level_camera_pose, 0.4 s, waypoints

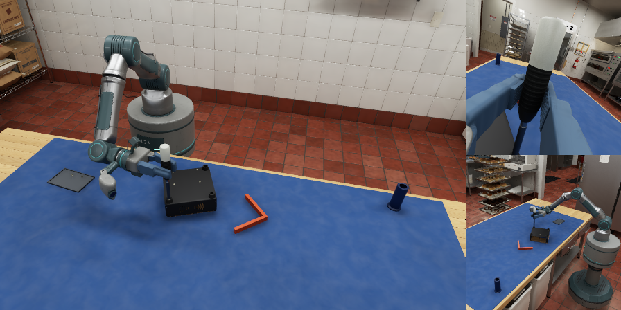R -178 671 810, 92 1 -39, -39 0 -92, 26. Base. Camera 884, 2 59 81, 100 -3 0
R455668452592501461461500408026 B500500500

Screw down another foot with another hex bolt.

R455668452592502461461499408000 B500499500
